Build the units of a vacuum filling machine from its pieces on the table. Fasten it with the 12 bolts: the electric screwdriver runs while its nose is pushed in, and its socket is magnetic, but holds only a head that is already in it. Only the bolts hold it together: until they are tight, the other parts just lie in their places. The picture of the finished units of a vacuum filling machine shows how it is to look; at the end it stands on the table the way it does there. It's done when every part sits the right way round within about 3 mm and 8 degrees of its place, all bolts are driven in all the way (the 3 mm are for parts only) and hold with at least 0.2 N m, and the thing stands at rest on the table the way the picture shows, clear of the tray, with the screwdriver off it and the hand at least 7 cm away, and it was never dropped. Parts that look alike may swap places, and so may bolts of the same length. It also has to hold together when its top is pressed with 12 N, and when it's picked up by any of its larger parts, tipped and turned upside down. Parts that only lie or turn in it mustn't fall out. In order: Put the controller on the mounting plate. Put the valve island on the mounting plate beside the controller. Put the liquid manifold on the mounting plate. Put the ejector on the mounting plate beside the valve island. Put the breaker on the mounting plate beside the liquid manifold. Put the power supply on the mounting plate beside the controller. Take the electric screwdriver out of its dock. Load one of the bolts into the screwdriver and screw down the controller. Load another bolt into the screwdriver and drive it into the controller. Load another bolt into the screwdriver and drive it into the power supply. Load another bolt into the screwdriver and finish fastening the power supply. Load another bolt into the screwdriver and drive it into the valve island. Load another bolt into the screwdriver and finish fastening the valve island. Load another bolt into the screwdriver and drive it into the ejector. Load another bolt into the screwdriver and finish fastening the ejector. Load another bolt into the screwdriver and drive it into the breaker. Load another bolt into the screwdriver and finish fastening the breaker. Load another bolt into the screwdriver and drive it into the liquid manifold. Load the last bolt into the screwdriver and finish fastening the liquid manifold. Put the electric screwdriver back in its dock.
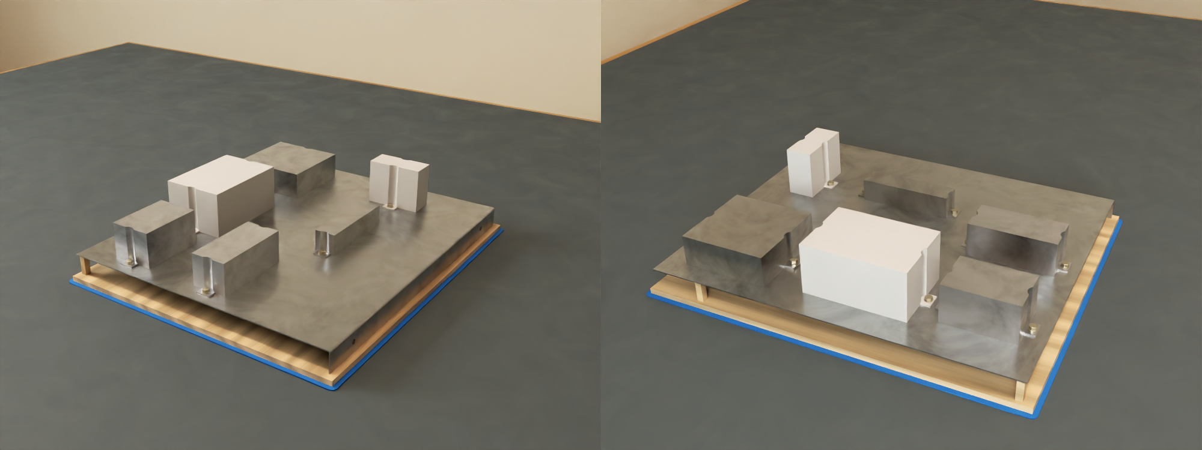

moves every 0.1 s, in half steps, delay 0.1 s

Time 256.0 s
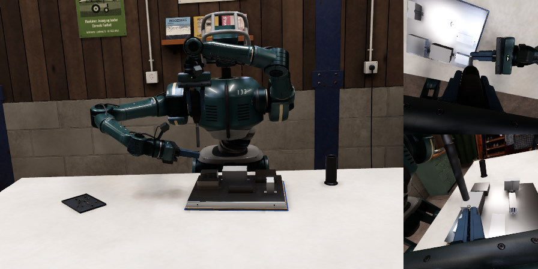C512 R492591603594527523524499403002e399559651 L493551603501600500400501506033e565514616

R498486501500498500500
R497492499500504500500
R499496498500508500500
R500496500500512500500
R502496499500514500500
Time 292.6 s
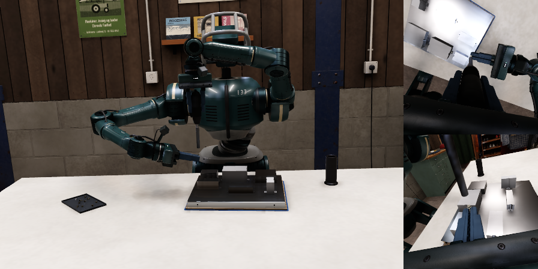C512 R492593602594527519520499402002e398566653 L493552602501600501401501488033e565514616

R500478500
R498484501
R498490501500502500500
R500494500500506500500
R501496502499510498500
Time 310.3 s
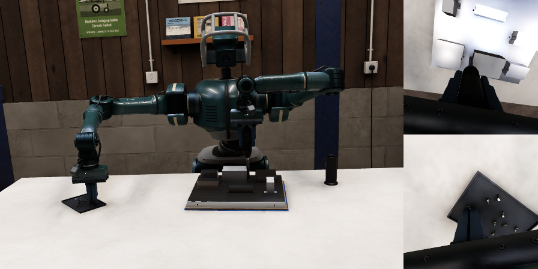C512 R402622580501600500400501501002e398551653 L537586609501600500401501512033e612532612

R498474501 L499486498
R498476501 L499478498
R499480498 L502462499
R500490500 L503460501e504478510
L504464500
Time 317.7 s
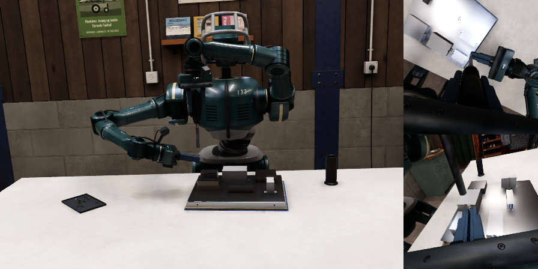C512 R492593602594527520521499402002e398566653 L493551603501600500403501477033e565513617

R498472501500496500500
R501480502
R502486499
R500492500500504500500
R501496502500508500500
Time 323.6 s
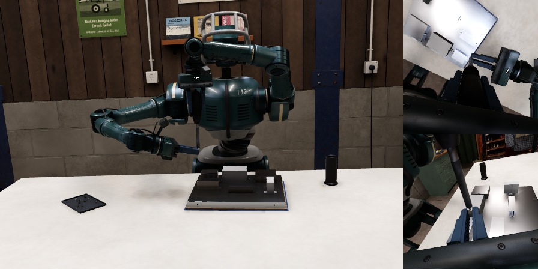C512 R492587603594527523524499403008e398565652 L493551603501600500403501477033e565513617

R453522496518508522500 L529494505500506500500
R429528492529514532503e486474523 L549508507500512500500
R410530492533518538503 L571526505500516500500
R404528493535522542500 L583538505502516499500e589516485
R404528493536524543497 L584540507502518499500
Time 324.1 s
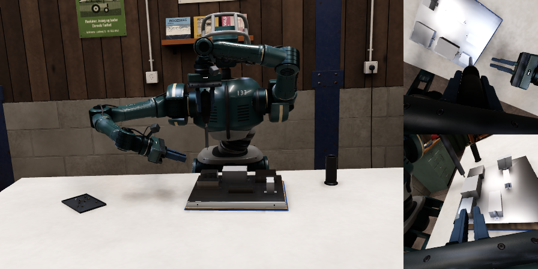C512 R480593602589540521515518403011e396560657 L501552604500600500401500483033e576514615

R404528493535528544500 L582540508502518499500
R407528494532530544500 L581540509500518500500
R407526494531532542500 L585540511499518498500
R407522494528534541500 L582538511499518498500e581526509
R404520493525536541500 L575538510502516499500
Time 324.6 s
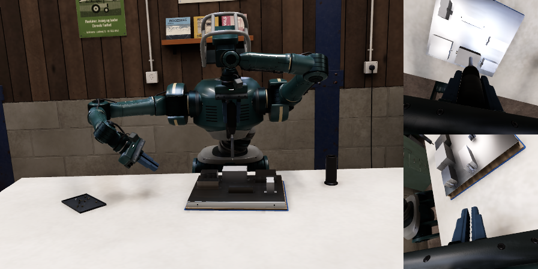C512 R452600600571568517474548416005e393556663 L526564606500600499400500501033e600521613

R400520494524540542500 L564540508502514499500
R400520494521542541504 L551540506500512500500
R400520494517544539504 L530538503
R399522492516544537495 L514534500
R400524491514546538500e499490506 L503522501
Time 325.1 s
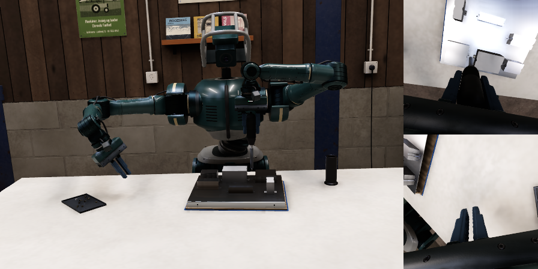C512 R426605599547587510429545445009e392554668 L541575608500600499401500513033e616528615

R404524489510548539500 L501510502
R403524492506548536500
R401524493503548536500 L500500500
R401522495500548535500
R412520498498544532500
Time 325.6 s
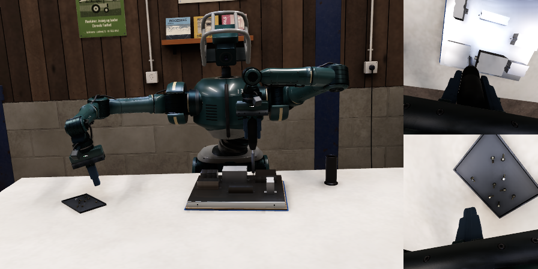C512 R399611597519598504403519487000e392553669 L542579608501600500401501512033e616530615

R432526497498534523500
R456528497498520515500
R477520498500510507500
R493510500
R500504500
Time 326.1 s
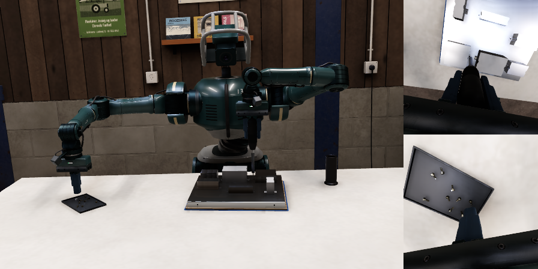C512 R384617596501600500401501514000e391554670 L542578608501600500401501512033e616530615

hold
hold
hold
hold
hold
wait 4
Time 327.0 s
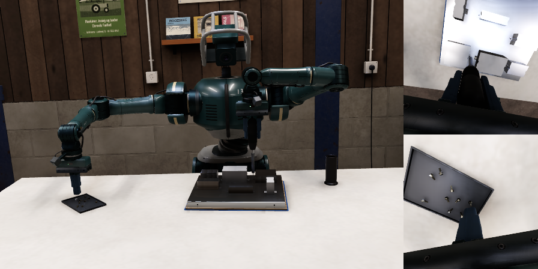C512 R384618596501600500401501514000e391554670 L542578608501600500401501512033e616530615

hold
hold
hold
hold
hold
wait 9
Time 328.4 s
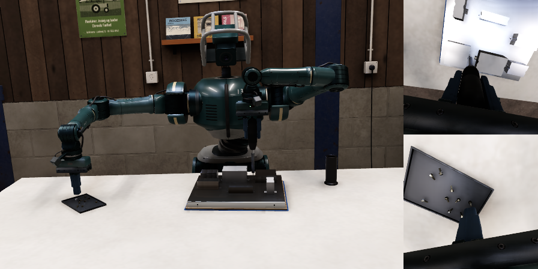C512 R384618596501600500401501514000e391554670 L542578608501600500401501512033e616530615

hold
hold
hold
hold
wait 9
R500500500498504501500 L500500500
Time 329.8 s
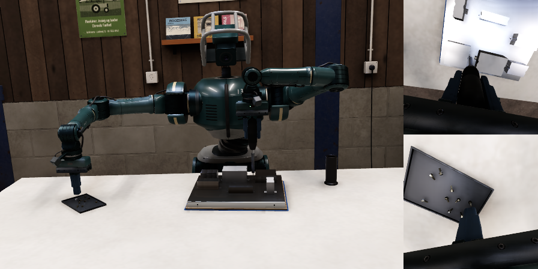C512 R384618596501600500401501514000e391554670 L542578608501600500401501512033e616530615

R501502502498510501514 L500502500
R501506502500518500508 L501506502
R500508500502526499500 L503510501
R500512500500526500500 L504510500
R500514500500520500500 L504508500
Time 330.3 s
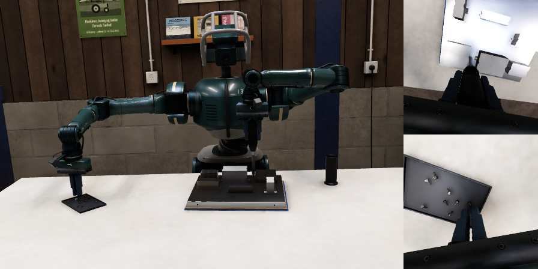C512 R384619596501600500403501526006e391554670 L542580608501600500401501512033e617530615

R498516501 L503506501
R498514501500504500500 L503506501
R498510501 L502508499
R500506500 L502508499
R500504500 L502508499
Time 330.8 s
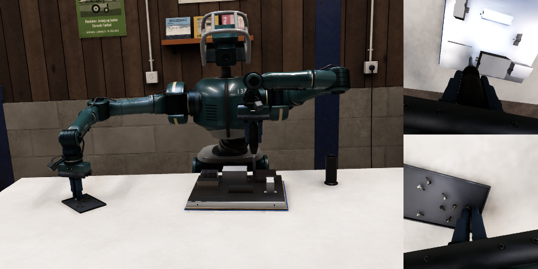C512 R384622596501600500406501535006e391555670 L543583608500600500401500512033e617532615

R500504500500500500494 L500508500
L500510500
L500512500
L500514500
L498514501
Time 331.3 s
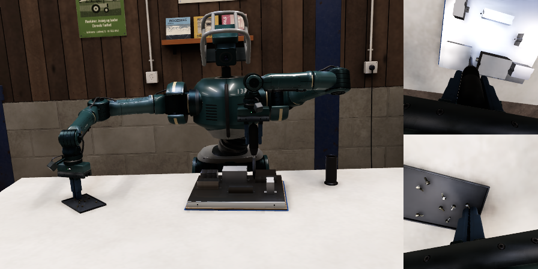C512 R384622597501600500406501535002e391555670 L543584608500600500401500512033e618532614

hold
L499508498
hold
hold
hold
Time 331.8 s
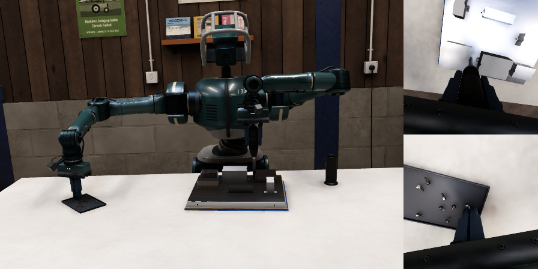C512 R384622597501600500406501535002e391555670 L543585608501600500401501512033e617533614

L500506500
hold
hold
hold
hold
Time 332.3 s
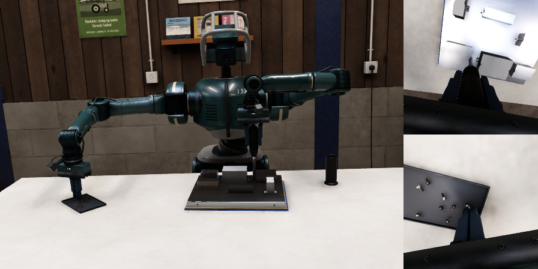C512 R384622597501600500406501535002e391555670 L543585608500600500401500512033e618533614

hold
hold
hold
hold
hold
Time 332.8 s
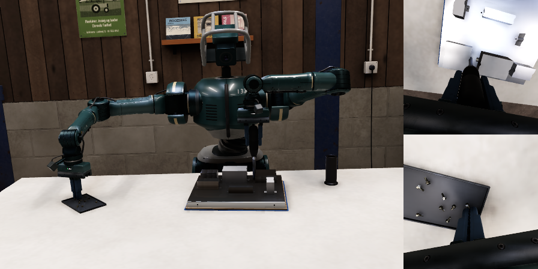C512 R384622597501600500406501535002e391555670 L543585608500600500401500512033e618533614

hold
hold
hold
hold
hold
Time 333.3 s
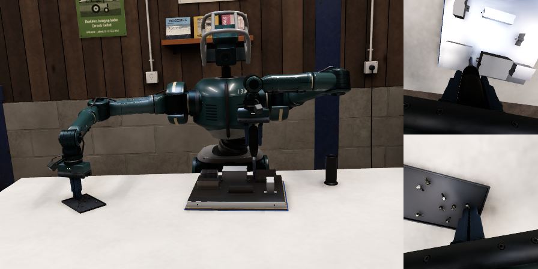C512 R384622597501600500406501535002e391555670 L543585608500600500401500512033e618533614

hold
hold
R501504497
R500500496
R499494494500498500514 L499506498
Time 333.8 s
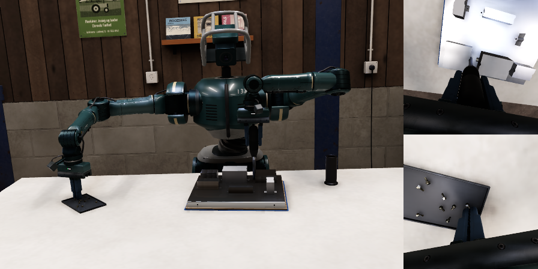C512 R384622597501600500407501535002e391555670 L543585608500600500401500512033e618533614

R499490494500496500507 L499508498
R497490495 L502508499
R494498499 L502508499
R497506499
R500510500 L499508498
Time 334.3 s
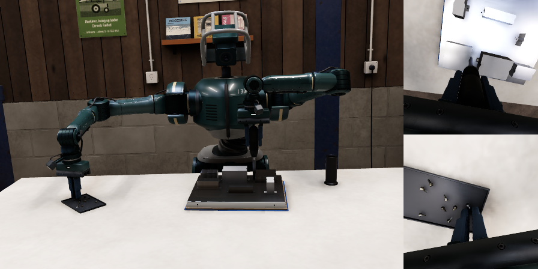C512 R383621596501600500406501534007e392555669 L543586608500600500401500512033e618533614

R502508499
hold
R500502500 L500506500
R500502500500500500493
hold
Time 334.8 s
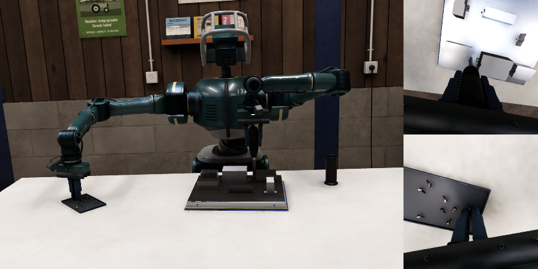C512 R383622595501600500406501534007e392555668 L543586608501600500401501512033e618533614

hold
hold
hold
hold
hold
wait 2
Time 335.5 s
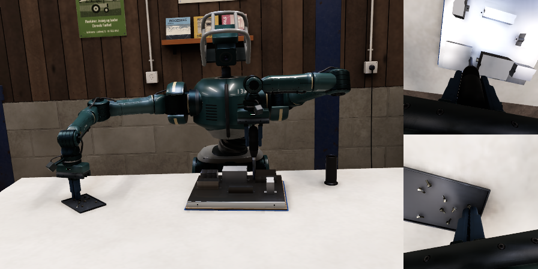C512 R383622595501600500406501534002e392555668 L543586608501600500401501512033e618533614

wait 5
R500494500 L500504500
R500486500 L500500500
R500478500 L500490500
R501474502 L500482500
R503476501 L497472499
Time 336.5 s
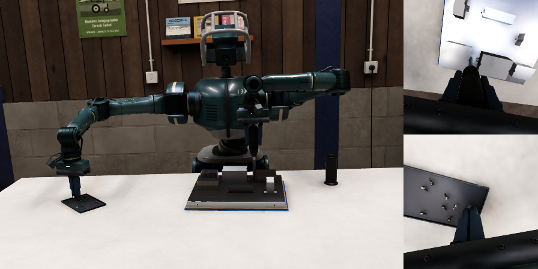C512 R383620596501600500406501534002e392555669 L543585608501600500401501512033e618533614

R502484499 L497464499
R500494500 L496464500
L496466500
L496476500
L497488499
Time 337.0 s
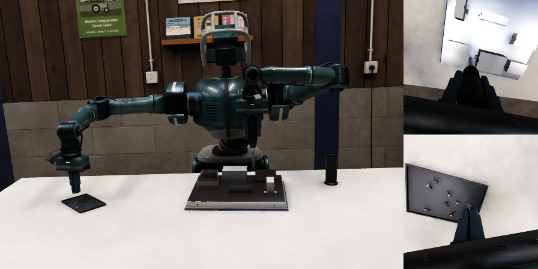C512 R383616596501600500406501534002e391554669 L542576608501600500401501512033e616530615

hold
hold
hold
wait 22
R507498500501496497500 L498494501e497490502
R523498500500486493500 L494482501
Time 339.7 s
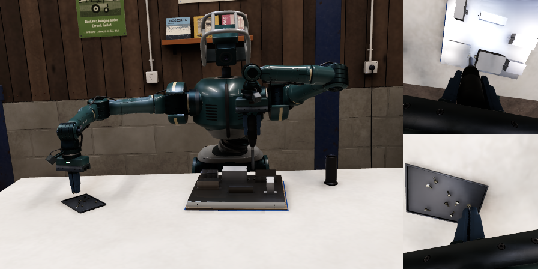C512 R383616596501600500406501534002e391554669 L542575608501600500401501512033e616529615

R548496501500474486500 L484466501500496500500
R574492506500460474500 L470452497500490500500
R592486509500448465500 L455440495500486500500
R602482510496444463500 L444436492500484500500
R604478509493442462500 L435440491500484500500e431458498
